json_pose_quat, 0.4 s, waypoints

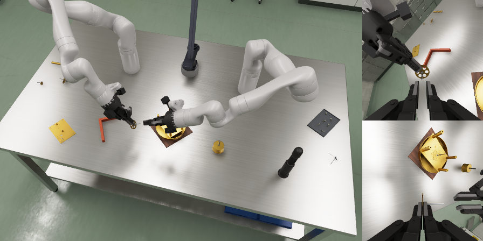R 516 -150 186, 0 50 -87, 0 87 50, 1. L 514 -53 202, 0 -87 -49, -69 36 -63, 13. Camera 1139 258 1235, -54 -15 -83, -25 97 -1
{"right": {"position": [0.516, -0.150, 0.186], "rotation": [0.001, 0.000, 0.966, 0.258], "gripper": 0.001}, "left": {"position": [0.514, -0.053, 0.202], "rotation": [0.186, 0.320, -0.802, 0.469], "gripper": 0.013}}

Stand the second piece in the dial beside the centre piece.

{"right": {"gripper": 0.000}, "left": {"position": [0.517, -0.085, 0.185], "rotation": [0.138, 0.232, -0.833, 0.484]}}
